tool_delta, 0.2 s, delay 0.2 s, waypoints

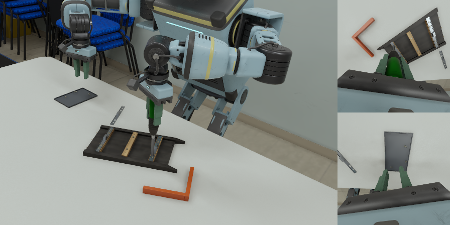R -302 599 1294, 0 100 0, -92 0 39, 30. L -2 534 887, 0 100 0, -53 0 85, 31. Base. Camera 1461, 4 50 87, 100 -8 0

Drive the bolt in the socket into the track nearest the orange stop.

R501499500 L499500504501500500469 B500499500
